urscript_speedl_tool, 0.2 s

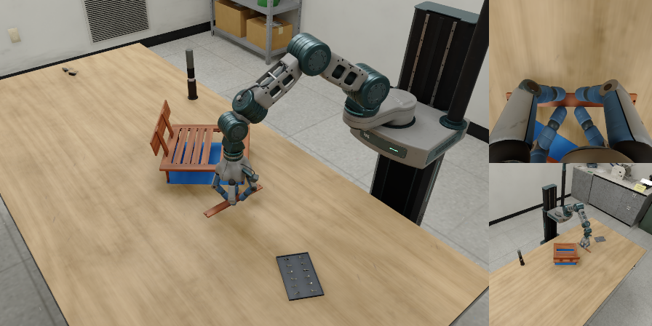R -33 934 1049, 0 100 0, -100 0 9, 27, tips 0 -24 154, 24 0 154, 0 22 154, -22 0 154. Base. Camera 1746, 0 61 79, 100 0 0

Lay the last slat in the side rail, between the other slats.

speedl(in_tool([-0.072, 0.046, -0.187, -0.02, 0.01, -0.27]), a=5)
rq_move(235)
set_thumb([0.000, 0.000, 0.000])
set_index([0.000, 0.000, 0.000])
set_middle([0.000, 0.000, 0.000])
set_ring([0.000, 0.000, 0.000])
set_base([0.000, 0.000, 0.00])
